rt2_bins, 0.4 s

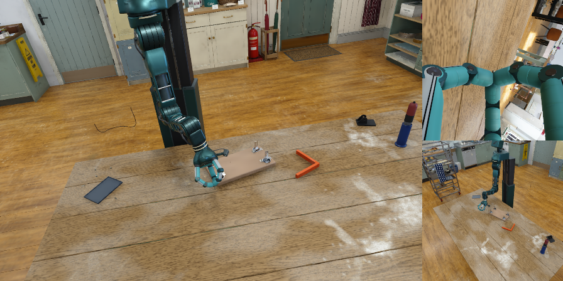R 470 262 126, 75 34 -56, 63 -12 77, 0, tips 0 -8 136, 8 4 136, -8 4 136. Base. Camera 1237 426 870, -81 -16 -56, -12 99 -11

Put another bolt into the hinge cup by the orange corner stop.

0 98 175 119 140 164 96 255 128 128 128 128 128 128 128 128 128 128 128 128
